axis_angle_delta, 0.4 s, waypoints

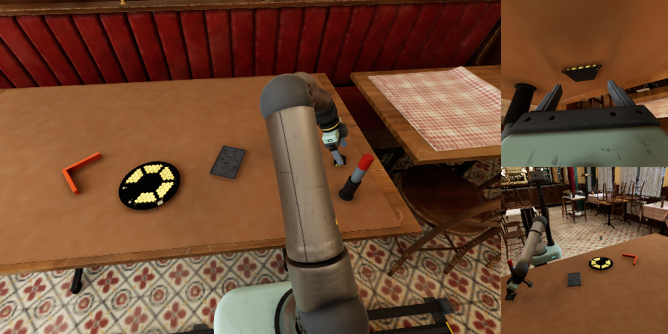R 543 -267 42, -27 -49 -83, 87 -49 0, 88. Base. Camera 9 141 652, 63 -7 -77, -12 -99 0

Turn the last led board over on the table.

position: 0.4 1.5 -0.4; rotation: -0.65 0.34 0.68 7.8
base: 0.0 0.0 0.0
